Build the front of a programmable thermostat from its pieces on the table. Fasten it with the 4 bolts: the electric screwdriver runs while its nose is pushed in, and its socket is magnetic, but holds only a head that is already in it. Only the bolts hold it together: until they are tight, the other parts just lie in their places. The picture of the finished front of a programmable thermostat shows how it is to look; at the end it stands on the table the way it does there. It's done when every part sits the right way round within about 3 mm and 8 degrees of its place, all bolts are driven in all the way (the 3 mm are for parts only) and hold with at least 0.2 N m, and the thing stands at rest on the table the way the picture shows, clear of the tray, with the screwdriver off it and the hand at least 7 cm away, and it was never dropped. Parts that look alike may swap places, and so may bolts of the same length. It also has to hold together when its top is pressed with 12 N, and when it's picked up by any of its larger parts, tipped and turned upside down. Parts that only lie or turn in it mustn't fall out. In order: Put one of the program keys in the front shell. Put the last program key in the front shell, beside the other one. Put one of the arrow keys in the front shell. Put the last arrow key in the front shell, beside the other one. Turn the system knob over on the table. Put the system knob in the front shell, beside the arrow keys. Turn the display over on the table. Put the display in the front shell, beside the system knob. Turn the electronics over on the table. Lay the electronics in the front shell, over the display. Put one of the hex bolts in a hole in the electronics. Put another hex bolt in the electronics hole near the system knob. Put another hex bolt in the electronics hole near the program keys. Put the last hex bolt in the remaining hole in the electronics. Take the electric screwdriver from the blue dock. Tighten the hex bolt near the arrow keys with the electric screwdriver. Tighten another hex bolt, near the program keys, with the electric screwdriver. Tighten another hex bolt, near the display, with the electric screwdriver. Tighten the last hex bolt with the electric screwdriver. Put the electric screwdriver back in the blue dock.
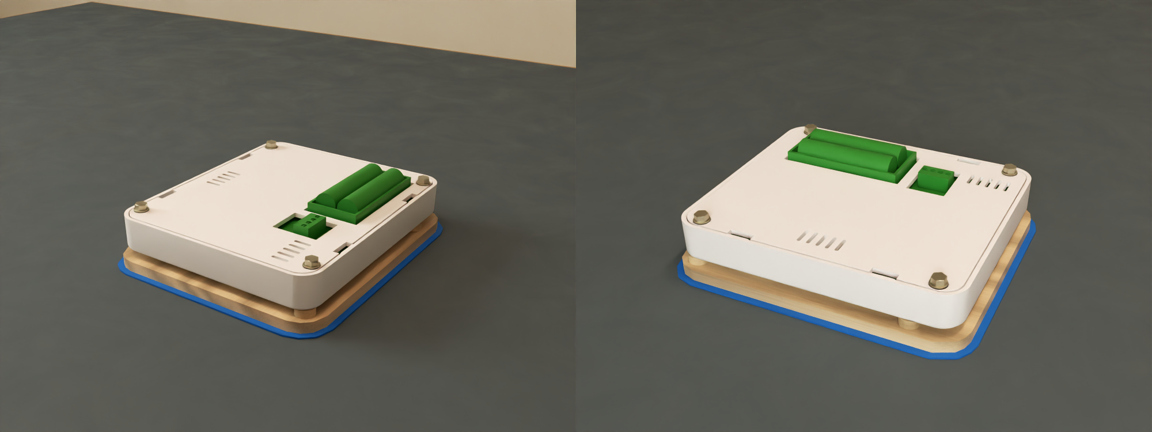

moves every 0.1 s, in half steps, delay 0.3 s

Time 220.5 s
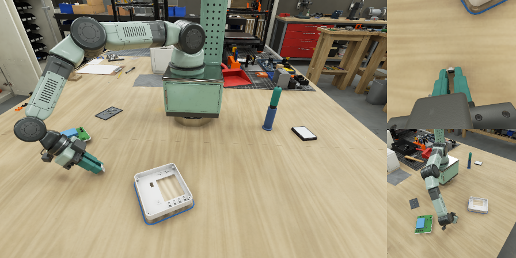C534 R421629375562578510517499401013e416532425

R485502496493500538500
R487506497494500539500
R488506498494500539500
R490508500492500539500
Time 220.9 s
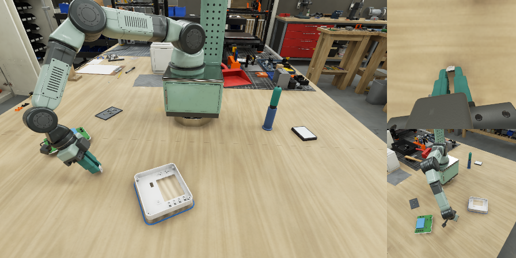C534 R418629375540591506516499401013e418520424

R493510499493500538500
R496510499495500535500
R500508500498500522500
hold
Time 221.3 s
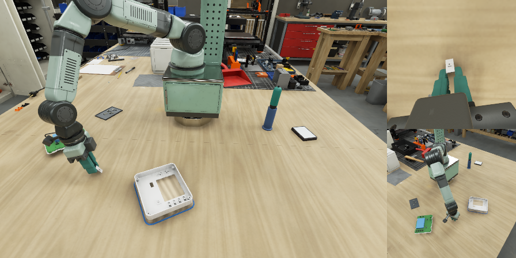C534 R415630374513599501516499401013e425508420

hold
hold
hold
hold
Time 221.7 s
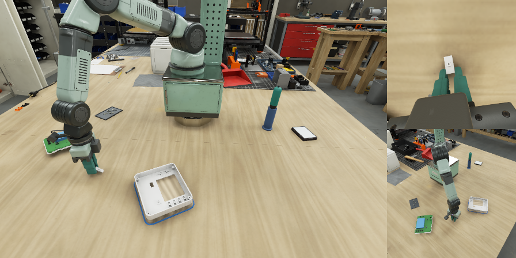C534 R415631374500600500516499401013e433503414

hold
hold
R503502500500500500510
hold
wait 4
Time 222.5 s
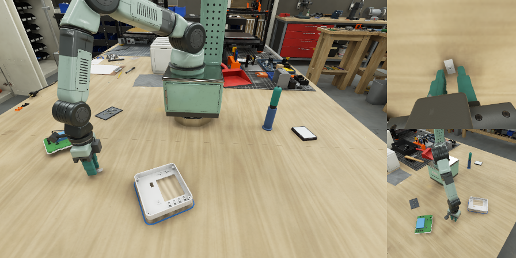C534 R415631374500600500517500401023e433503414

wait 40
R500488500
R499468502
R500452500500514500500
R503444500500538500503
R506452499501556498500
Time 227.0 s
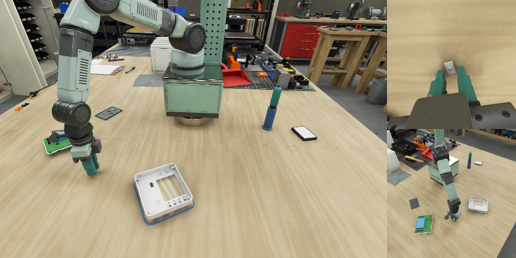C534 R415630374500600500516500401023e433502414

R507470498500566500500
R508486496500572500496
R509492495500574500500
R508496496500574500500
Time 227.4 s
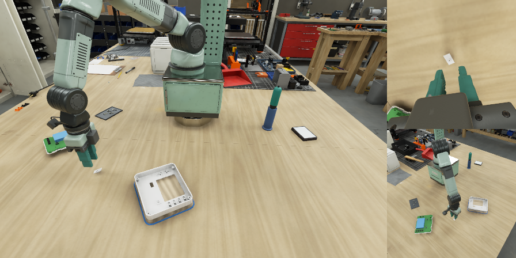C534 R416620374500600500493500400026e437494416

R508498499500574500500
R508502499500574500500
R508506499500574500500
R510516497500570500500
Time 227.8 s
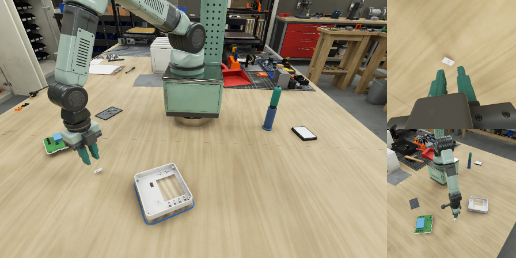C534 R417618373500600500443500418022e443492412

R508528499500568500500
R506536499500552500500
R503538500500528500500
R501528498
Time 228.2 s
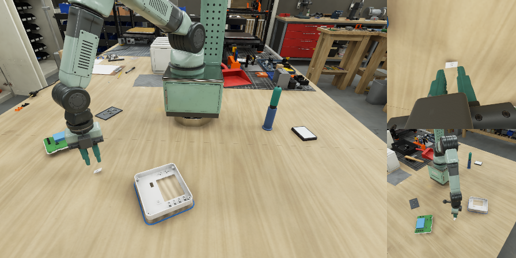C534 R419618373500600500412500453022e448492408

R500512500500502500500
R500502500
hold
hold
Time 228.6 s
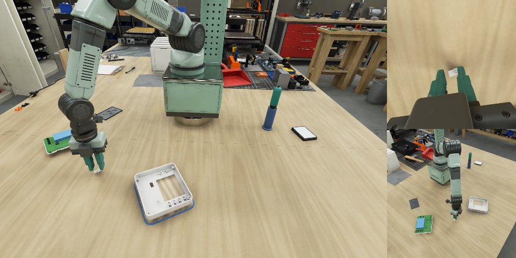C534 R420626373500600500401500483022e449498404

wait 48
R498504499500498500494
R497514498501492498500
R495522496501490498500
R497522498
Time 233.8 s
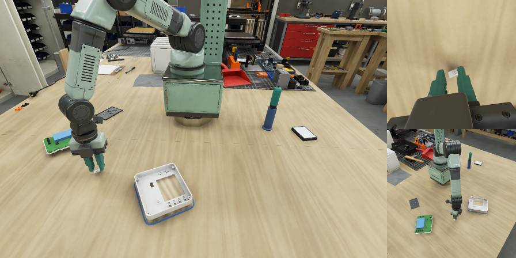C534 R420627373500600500401500483022e449498404

R497518498
hold
hold
R500502500499500502494
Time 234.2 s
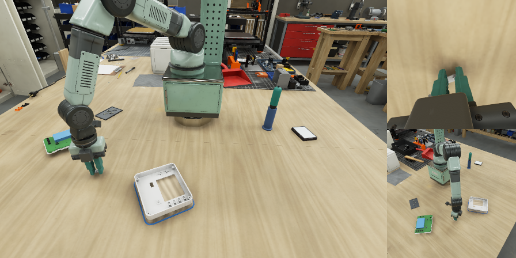C534 R419631372501600501402501478016e447501403

hold
hold
hold
R500502500498500499497
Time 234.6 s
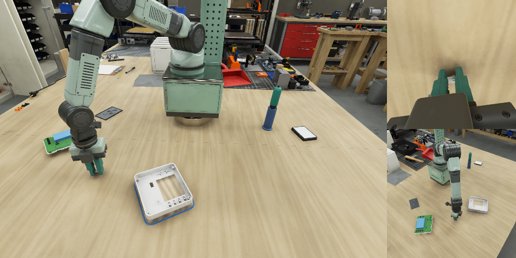C534 R419631372500600500402500478016e447502403

hold
R500502500500500500497
hold
R500498500
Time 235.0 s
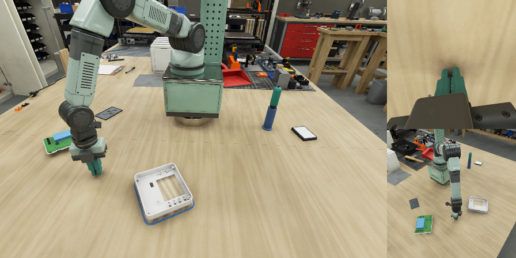C534 R419631372501600500402500478006e446502403

R498486499500500500504
R498474499
R499470502
R500476503
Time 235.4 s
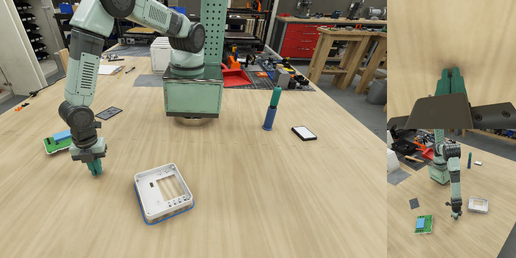C534 R419631372500600500402500478006e447502403

hold
R500498500
hold
hold
